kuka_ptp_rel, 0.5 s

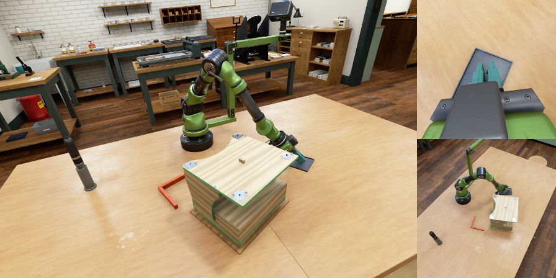R joints -9 41 30 118 -27 -16 -2, 373 342 785, 31 63 -71, 89 -45 -1, 12. Camera 957 -238 1350, -83 26 -50, 35 93 -9

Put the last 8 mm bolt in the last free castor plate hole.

PTP_REL {A1 -0.61, A2 0.48, A3 -0.77, A4 0.04, A5 0.67, A6 -1.12, A7 -0.22}
